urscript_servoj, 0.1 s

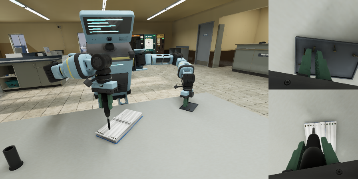R joints 120 16 -79 75 -95 101 94, 589 -80 203, 3 -2 -100, -59 -81 0, 34. L joints 133 88 -124 107 -95 70 -131, 393 505 23, 0 -2 -100, -48 88 -2, 10. Torso joints 374. Base. Camera 1173 -84 474, -92 23 -32, 25 97 -4
servoj([2.0938, 0.2826, -1.3738, 1.3013, -1.6553, 1.7645, 1.6347]) # right
rq_move(176) # right
servoj([2.3181, 1.5289, -2.1605, 1.8731, -1.6516, 1.2202, -2.2893]) # left
rq_move(231) # left
set_torso([0.374])
set_base([0.000, 0.000, 0.0000])

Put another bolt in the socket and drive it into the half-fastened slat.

servoj([2.0950, 0.2826, -1.3729, 1.3017, -1.6544, 1.7658, 1.6353]) # right
rq_move(254) # right
servoj([2.3103, 1.5287, -2.1560, 1.8730, -1.6537, 1.2158, -2.2187]) # left
rq_move(224) # left
